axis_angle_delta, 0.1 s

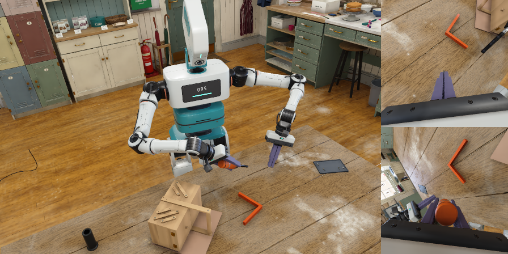R 490 39 959, -12 71 -70, -44 -67 -60, 37. L 438 255 864, 15 -34 -93, -34 -90 27, 2. Base. Camera 1455 -338 1854, -82 16 -55, 25 97 -8

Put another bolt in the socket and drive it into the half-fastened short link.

right position: 0.0 0.0 0.1; rotation: 0.52 -0.86 0.00 0.1; gripper: 0.0
left position: -0.1 -2.9 0.4; rotation: 0.02 -0.41 -0.91 14.2; gripper: 0.0
base: 0.0 0.0 0.0
